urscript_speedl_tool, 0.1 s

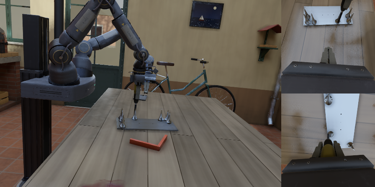R 5 276 1099, -1 100 1, 15 1 -99, 35. L 61 292 1299, -2 79 -61, -100 -1 2, 2. Base. Camera 415, 2 23 97, 100 -9 0

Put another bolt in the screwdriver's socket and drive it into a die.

speedl(in_tool([0.000, 0.002, -0.031, 0.00, 0.00, 0.00]), a=5) # right
rq_move(254) # right
speedl(in_tool([0.000, 0.000, 0.000, 0.00, 0.00, 0.00]), a=5) # left
rq_move(254) # left
set_base([0.000, 0.000, 0.00])
